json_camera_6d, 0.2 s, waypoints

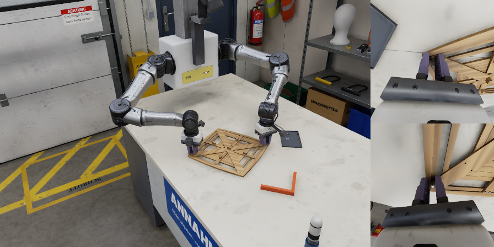R 37 130 1488, 8 83 54, 94 13 -33, 17. L 396 89 1519, 6 86 51, -91 26 -33, 17. Base. Camera 896, -6 -86 -51
{"right": {"position": [0.037, 0.130, 1.488], "rotation": [0.346, -0.535, 0.771, 0.935, 0.129, -0.330], "gripper": 0.017}, "left": {"position": [0.396, 0.089, 1.519], "rotation": [0.411, 0.443, -0.797, -0.910, 0.257, -0.326], "gripper": 0.017}, "base": [0.000, 0.000, 0.000]}

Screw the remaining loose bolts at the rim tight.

{"right": {"position": [0.038, 0.130, 1.488], "rotation": [0.346, -0.535, 0.771, 0.935, 0.129, -0.330], "gripper": 0.017}, "left": {"position": [0.395, 0.089, 1.518], "rotation": [0.789, 0.271, -0.551, -0.611, 0.435, -0.661], "gripper": 0.017}, "base": [0.000, 0.000, 0.000]}
